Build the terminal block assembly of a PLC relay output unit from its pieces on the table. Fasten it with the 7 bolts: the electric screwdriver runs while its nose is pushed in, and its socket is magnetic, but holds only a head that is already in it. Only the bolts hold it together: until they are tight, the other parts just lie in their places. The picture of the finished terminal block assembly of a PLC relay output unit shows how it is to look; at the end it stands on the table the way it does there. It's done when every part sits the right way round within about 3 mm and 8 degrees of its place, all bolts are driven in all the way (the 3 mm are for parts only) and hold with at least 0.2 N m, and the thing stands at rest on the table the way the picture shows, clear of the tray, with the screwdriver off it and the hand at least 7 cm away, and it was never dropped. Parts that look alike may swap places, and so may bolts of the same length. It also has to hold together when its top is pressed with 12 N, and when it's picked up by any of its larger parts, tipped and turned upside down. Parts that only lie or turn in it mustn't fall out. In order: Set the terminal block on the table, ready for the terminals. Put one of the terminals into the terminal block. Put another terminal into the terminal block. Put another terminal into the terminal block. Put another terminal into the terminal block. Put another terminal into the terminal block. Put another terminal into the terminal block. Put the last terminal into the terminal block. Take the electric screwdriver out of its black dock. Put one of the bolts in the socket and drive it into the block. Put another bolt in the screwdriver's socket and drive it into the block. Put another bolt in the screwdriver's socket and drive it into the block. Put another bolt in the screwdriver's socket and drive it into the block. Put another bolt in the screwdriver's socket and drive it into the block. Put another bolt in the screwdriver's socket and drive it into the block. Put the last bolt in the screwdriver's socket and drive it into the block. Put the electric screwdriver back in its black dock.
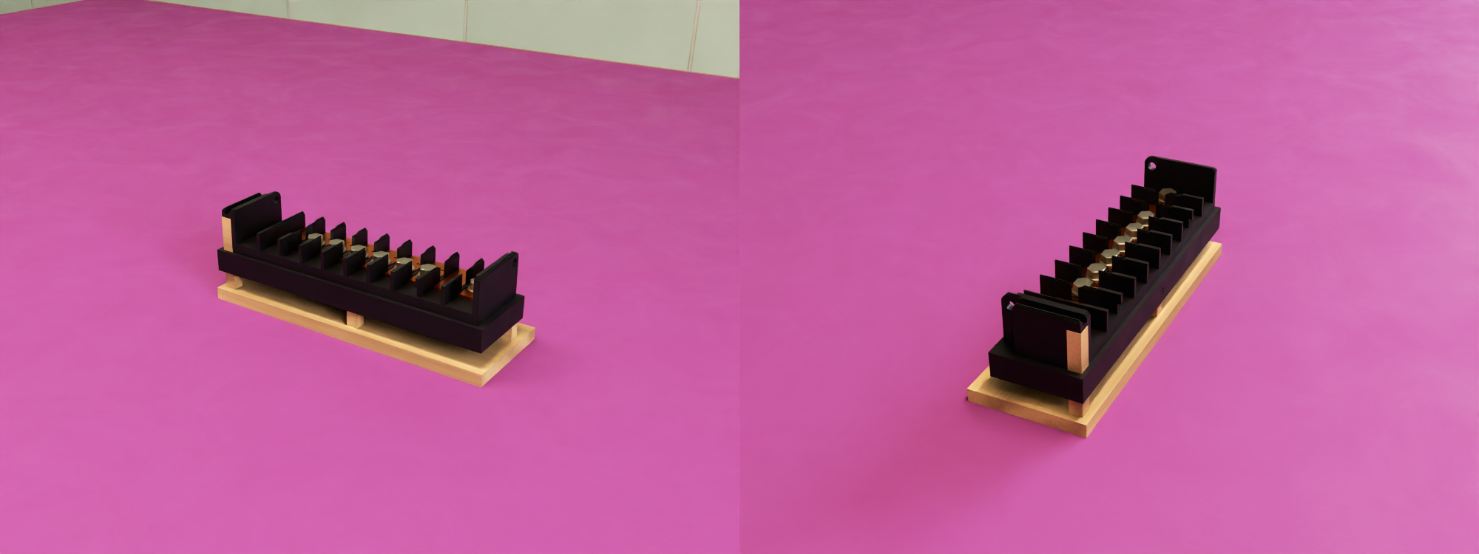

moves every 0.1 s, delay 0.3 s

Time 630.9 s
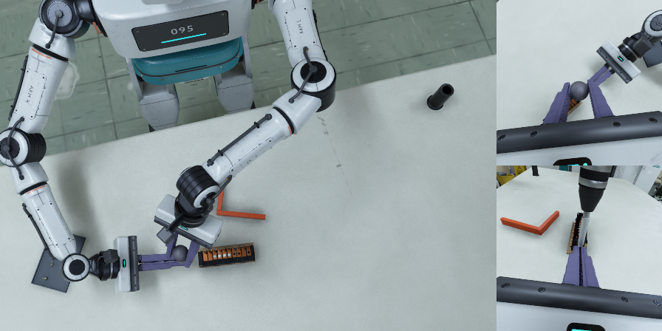C574 R460808275589545512513501401002e371758333 L463772272476588459410496543035e531713351

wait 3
L500501500
L500500500
L500499500
L500499500
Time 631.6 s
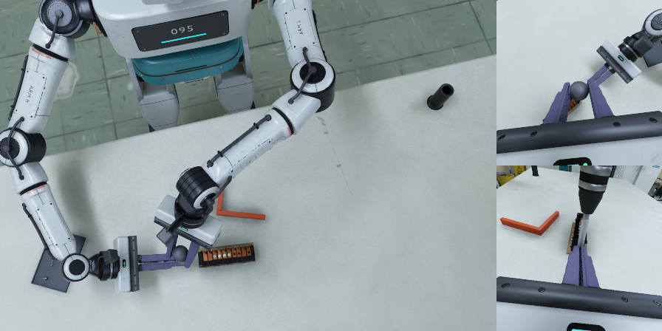C574 R460808275589545512513501401003e371758333 L463772272476588460410495543035e531713351

hold
L500500500
hold
hold
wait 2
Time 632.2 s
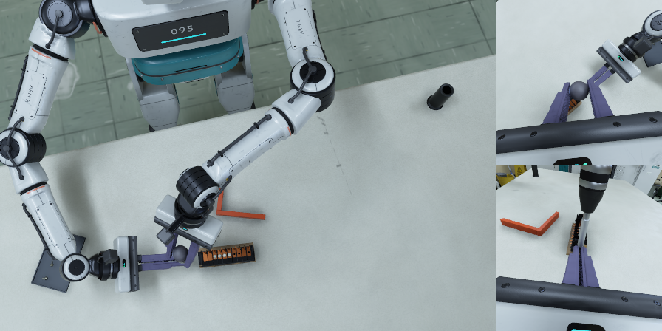C574 R460808275589544512513501401003e371758333 L463772272476588460410495543035e531713351

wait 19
R500500501500500500514
R500500501500500500509
hold
hold
R500500500500500500538
R499500500 L500497500
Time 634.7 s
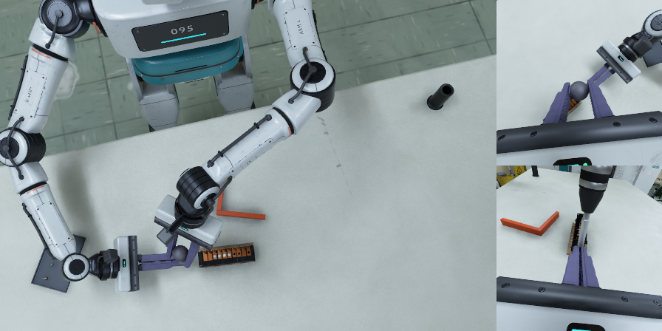C574 R461808275589544512513501401012e370758333 L463772272476588460410495543035e531713351

R499500499 L500495500
R499500499 L502493500
R500499500 L505492501
R503499500499500501500 L510492502
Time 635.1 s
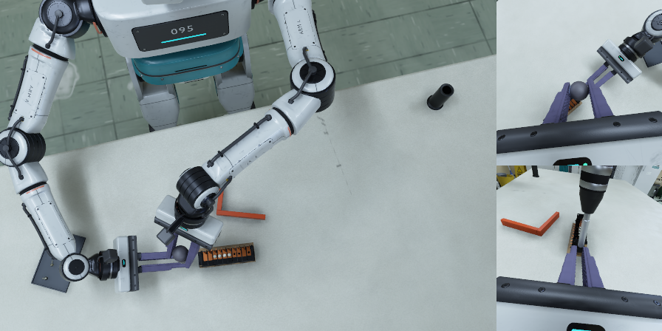C574 R460808275589544512513501401033e371758333 L463771272476588460410495543035e531713351

R509499501 L516494503e513494504
R516501502500500502500 L521496504500500499500
R521502503500500503500 L525498504
R523501503500500504500e509494494 L527500504
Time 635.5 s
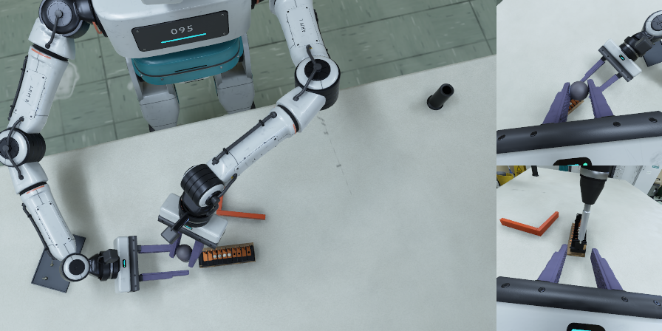C574 R462807275589545511513500401050e371758333 L467769272476588460410495543035e535711352

R523501503499500504500 L527501505501500499500
R522502503499500503500 L527501505
R523502503500500503500 L526501504500500499500e519498508
R523502503500501503500 L524502503
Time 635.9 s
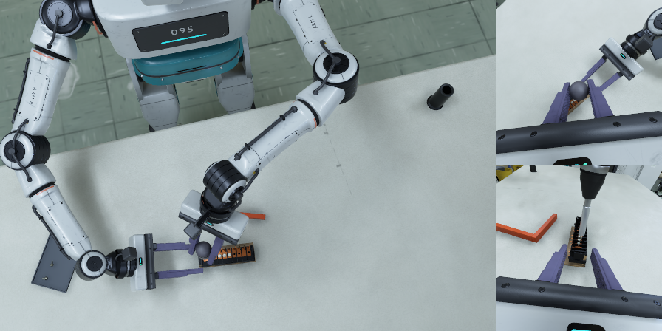C574 R473808277586550511513500401050e375756330 L480769275478589460410497543035e544711355

R523501503499501503500 L520503503500500499500
R521503503499500503500 L513505502
R519503502500500502500 L508506501
R515507502500500502500 L504508501
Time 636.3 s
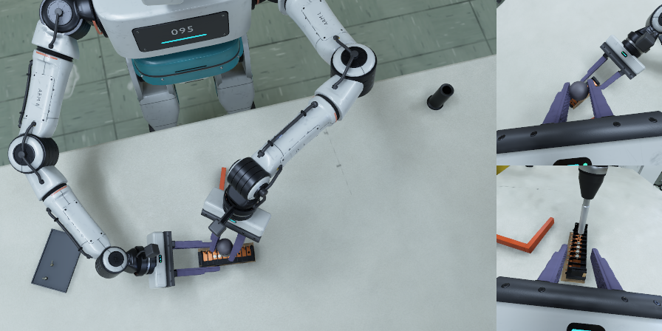C574 R482809278584554510512500401050e381756328 L489770276479589460410498543035e552711358

R512508502500500501495 L501508501
R509509501 L500506500
R506508500 L500504500
R505506500500500500505 L500502500
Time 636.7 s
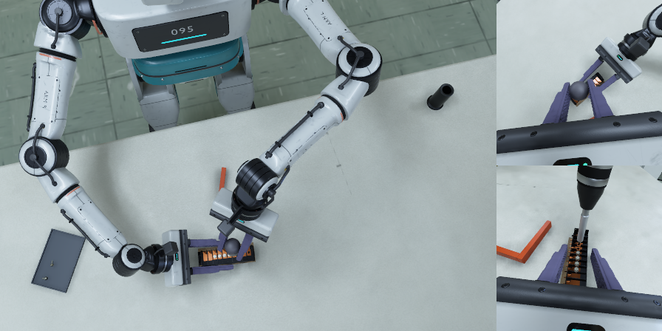C574 R490812279582556511513501401050e387756327 L491774276479589460410498543035e554713359

R504503500
R503501501
hold
hold
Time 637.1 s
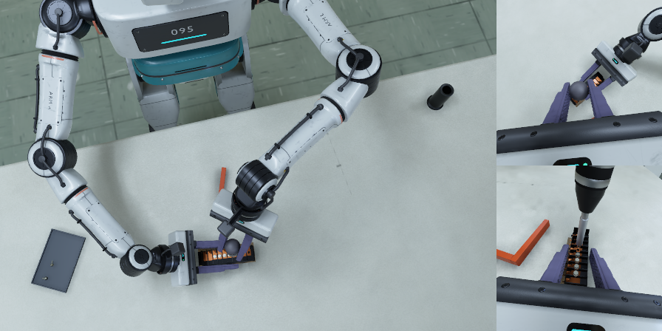C574 R492814279582556511513501401045e390758327 L491775276479589460410498543035e554714359

R499501500499500500496
hold
R500500500
R500499500500500500497
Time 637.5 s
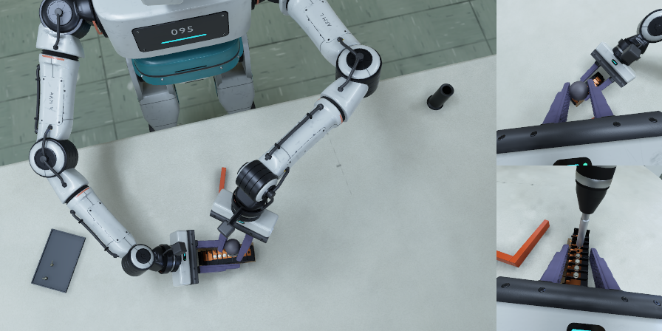C574 R492815279582556511513500401041e390758327 L491775276479589460410498543035e554714359

hold
R500499500500500500497
hold
hold
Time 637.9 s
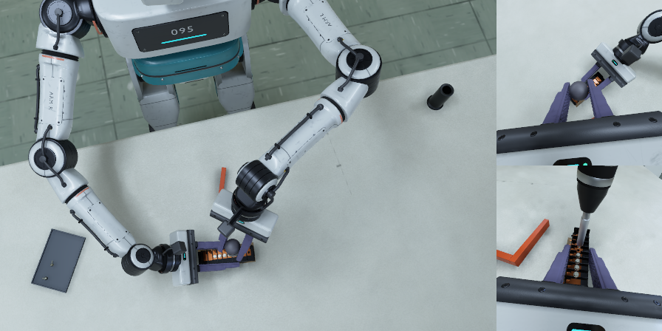C574 R492815279582556511513500401038e390758327 L491775276479589460410498543035e554714359

R500499500500500500496
R500499500500500500508
hold
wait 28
R500500500500500500490 L500500501
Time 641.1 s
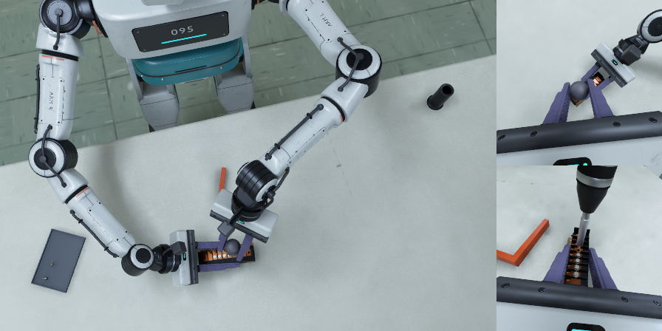C574 R492815279582556511513500401039e390758327 L491775276479589460410498543035e554714359

L499501501
hold
L500500501
R500499501 L500500501
L500502501
L500502501
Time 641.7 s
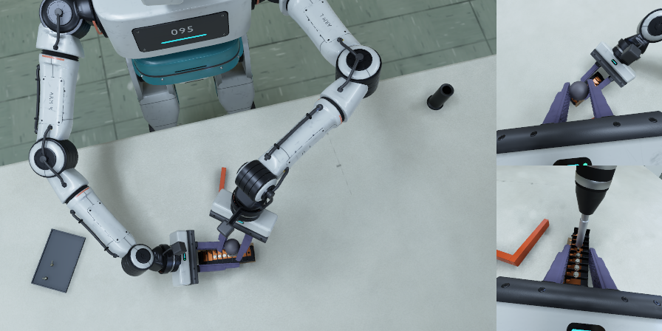C574 R492815279582556511513500401038e390758327 L491776276479589460410498543035e554714359

L500501500
L500501500
L500501500
hold
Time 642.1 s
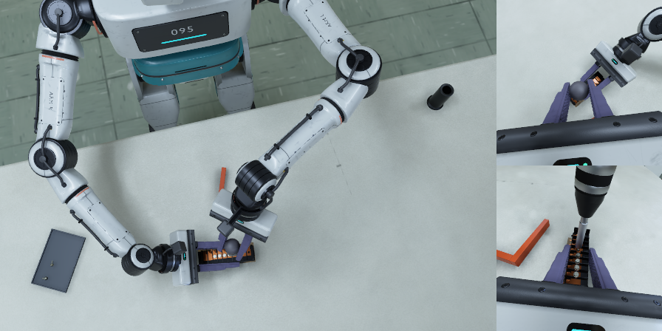C574 R492815279582556511513500401038e390758327 L491777276479589460410498543035e554714359

L501499500499500500500
L500500501
L500500501
hold
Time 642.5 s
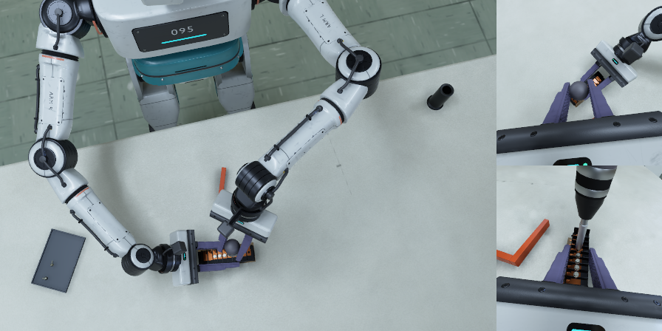C574 R492815279582556511513500401038e390758327 L491777276479589460410498543035e554715359

L499500500
hold
L500500500
hold
L501500500
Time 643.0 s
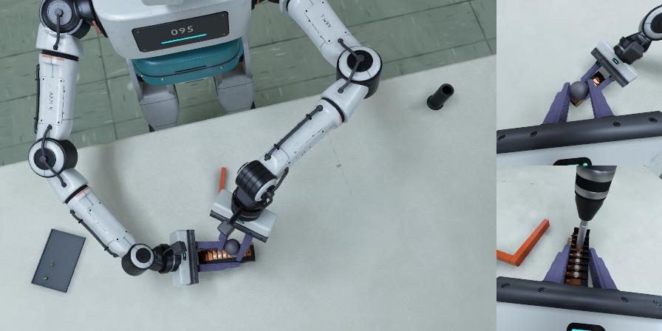C574 R492815279582556511513500401038e390758327 L491778276479589459410498543035e554715359

hold
L500500500
hold
hold
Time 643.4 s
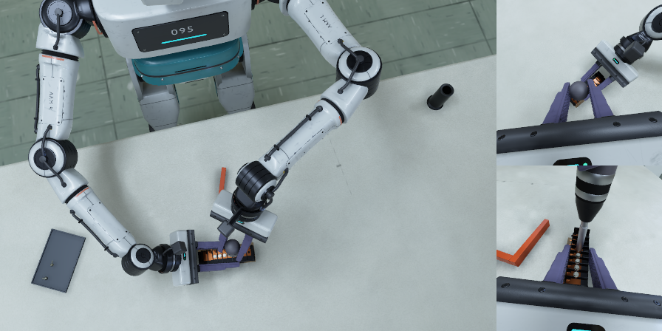C574 R492815279582556511513500401038e390758327 L491778276479589459410498543035e554715359

hold
L500499501
hold
L499499500
hold
L500500500
L501500500
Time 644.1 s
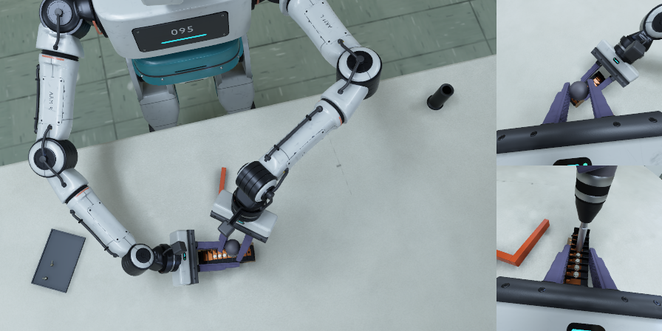C574 R492815279582556511513500401038e390758327 L491779276479589459410498543035e554715359

hold
L500500501
hold
hold
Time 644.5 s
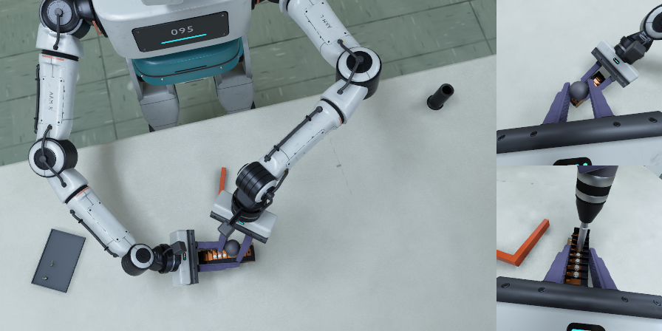C574 R492815279582556511513500401038e390758327 L491779276479589459410498543035e554716359

hold
hold
hold
hold
L500501500
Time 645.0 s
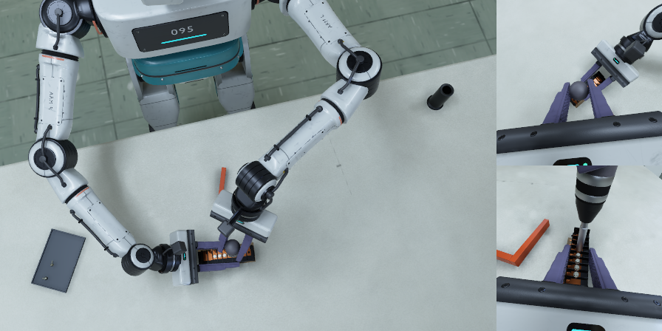C574 R492815279582556510513500401038e390758327 L491779276479589459410498543035e554715359

hold
L500503500
L500504501
L500504501
L500505500
L500505500
L500505501
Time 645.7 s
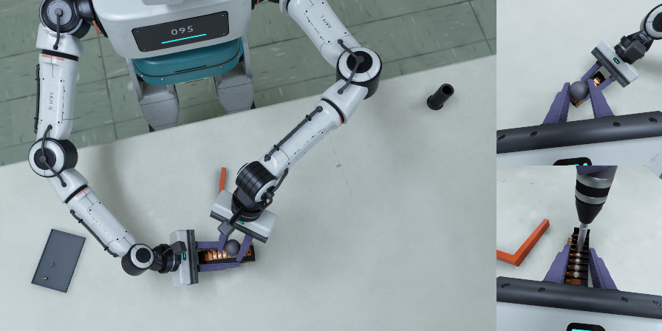C574 R492815279582556510513500401038e390758327 L491779276479589459410498543035e554716359

L500505501
L500505500
hold
L499506500
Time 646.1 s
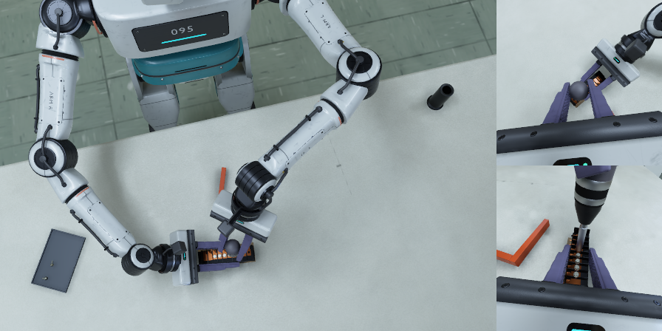C574 R492815279582556510513500401038e390758327 L491780276479589459410499543035e554716359

hold
hold
hold
L500504499
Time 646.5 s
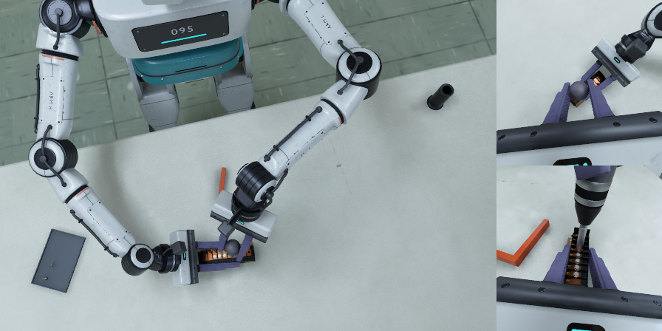C574 R492815279582556510513500401038e390758327 L491780276479589459410499543035e554716359

hold
hold
hold
hold
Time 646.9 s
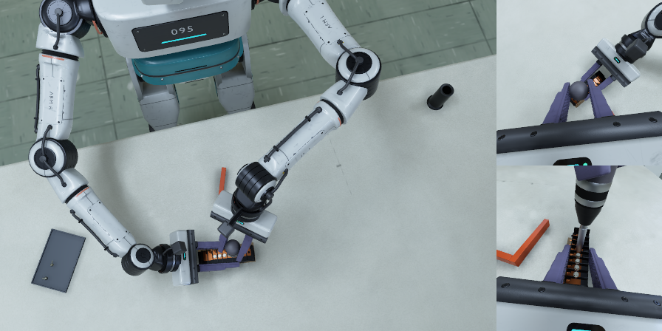C574 R492815279582556510513500401038e390758327 L491780276479589460410498543035e554716358

L499504500
hold
hold
hold
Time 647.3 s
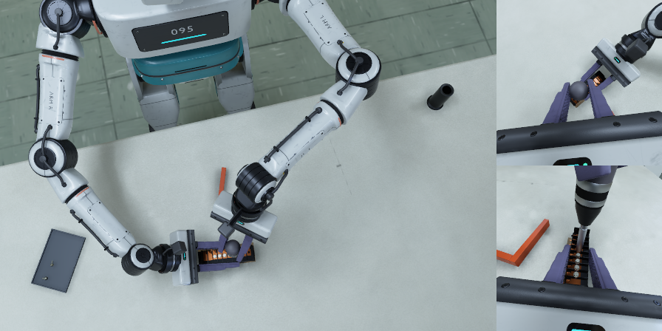C574 R492815279582556510513500401038e390758327 L491780276479589460410498543035e554716358

hold
hold
hold
hold
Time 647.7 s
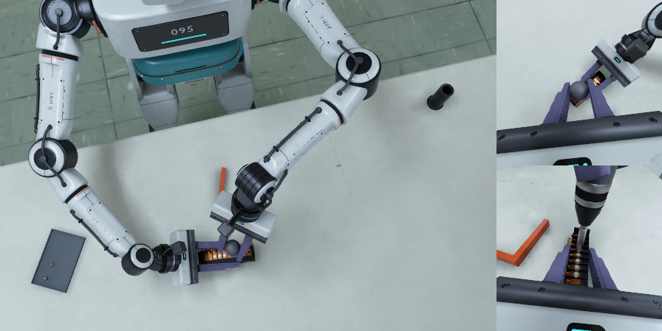C574 R492815279582556510513500401038e390758327 L491780276479589460410499543035e554716358

hold
hold
hold
L499503500500502500500
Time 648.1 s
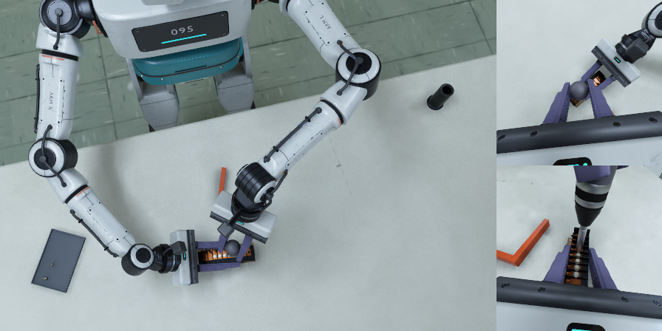C574 R492815279582556510513500401038e390758327 L491780276479589460410499543035e554716358

hold
hold
hold
hold
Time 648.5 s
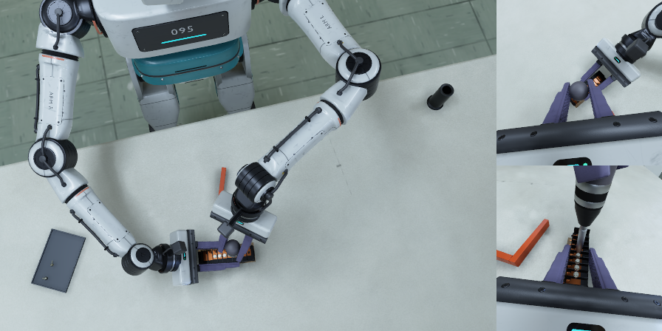C574 R492815279582556510512500401038e390758327 L491780276480589459409498542035e554716358

R500500500
R500501500 L500502500
L500501500
R500502500 L500499500e499496500
Re502497499 L500496500
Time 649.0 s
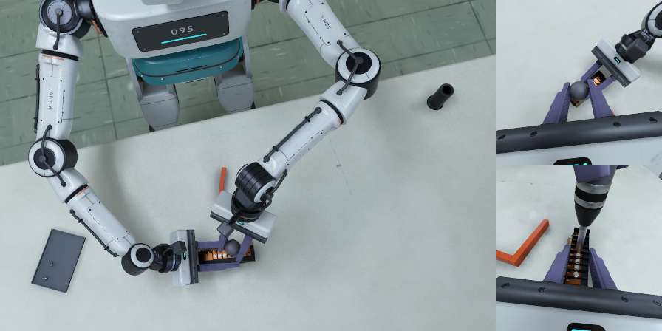C574 R492815279582556510512500401038e390758327 L491780276479589459410499543035e554716358

L500494500
L500489500
L499484500
L499486500
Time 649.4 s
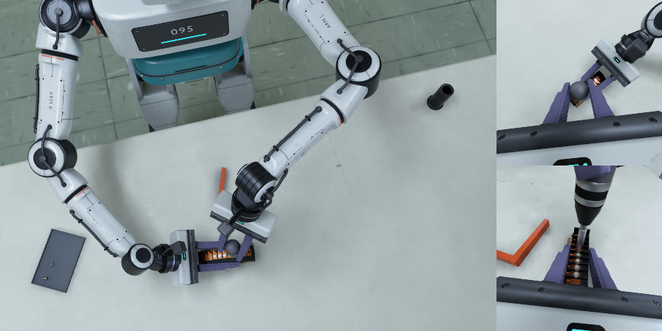C574 R492815279583555511513500401038e390757327 L492779276479589460410499543035e554715359

R499501500 L500491500
L501494500
R499500500 L501496500
L500498500
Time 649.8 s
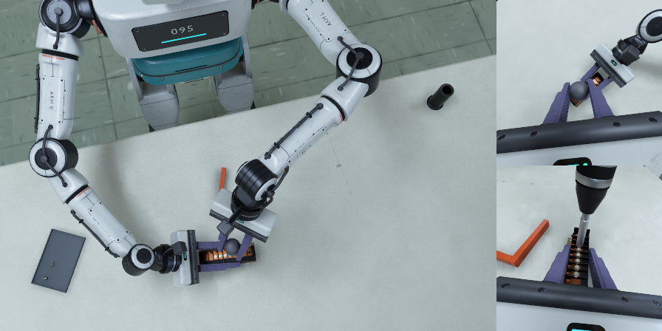C574 R492815279582556511513500401038e391757327 L491774276479589460410498543035e554713359

hold
hold
hold
hold
hold
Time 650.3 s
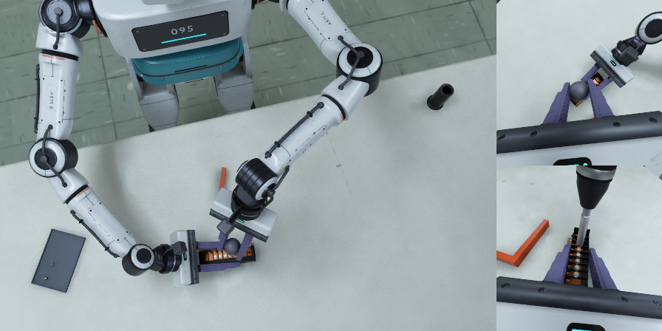C574 R492815279582556511513500401038e390757327 L491774276479589460410498543035e554712359

hold
hold
hold
hold
hold
hold
hold
hold
hold
L500499500
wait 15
R500500500500500500516
hold
hold
hold
R499498500
R497496500
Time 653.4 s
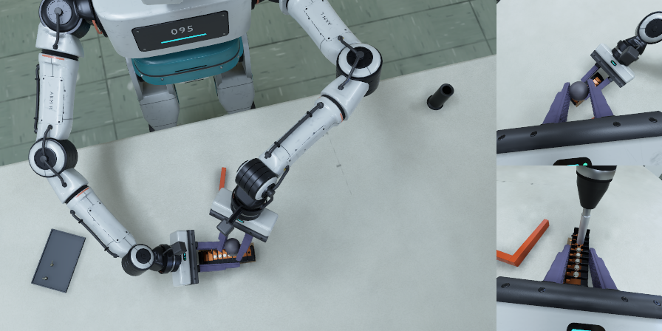C574 R492815279582556511513500401054e390757327 L491774276479589460410498543035e554713359

R493492499
R487485499
R483480499499499500460
R479479499497498501460 L498496500
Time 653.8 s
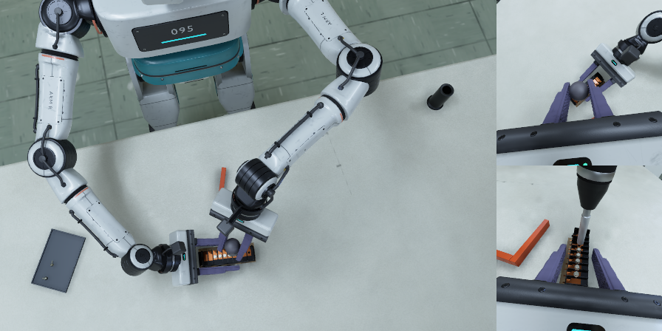C574 R491814279582556510513500401054e388756327 L491774276479589460410498543035e554713359

R477481501493494501460 L496493500
R475488504486488501500 L491491499
R474494506480484501500 L485491498
R472499507475480502477 L479492498
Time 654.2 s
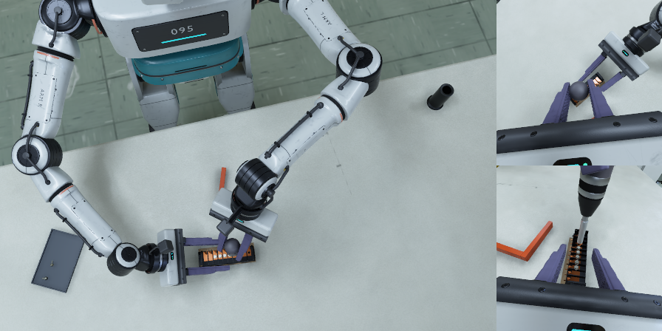C574 R483805278581557510515496401054e379751327 L491773276479589460410498543035e553712359

R471501508473477503500 L476493497
R470501508473476503500e481492506 L474494496
R469502509473475503500 L474494496
R468503508473474503500 L474494497
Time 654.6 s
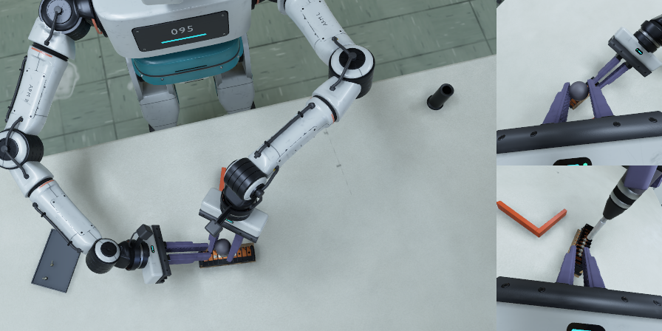C574 R471803281577563511540465415014e370749330 L483770275479589460410498543035e546711356

R468503508474473503500 L475495497
R469502507475472503500 L476496496e477496495
R468502506476472503500 L478496497
R468502506477471503500 L483495498
